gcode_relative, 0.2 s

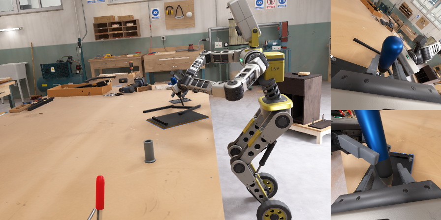R 506 93 134, 37 78 -51, 90 -43 0, 62. L 512 106 189, 39 -88 -27, -78 -48 40, 35. Base. Camera 317 1846 521, 15 -95 -26, -99 -13 -8

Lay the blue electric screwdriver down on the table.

T2 G91 G1 X0.0 Y0.0 Z0.0 A0.0 B0.0 C0.0 S25.1
